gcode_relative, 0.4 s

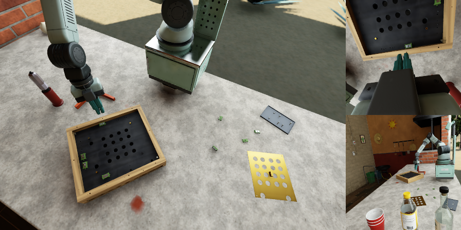R 398 -160 114, 11 23 -97, 80 -60 -5, 6. Camera 604 231 644, -51 -19 -84, -44 89 6

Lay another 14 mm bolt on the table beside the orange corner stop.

G91 G1 X33.9 Y18.3 Z-17.0 A-16.2 B8.7 C-1.2 S0.0
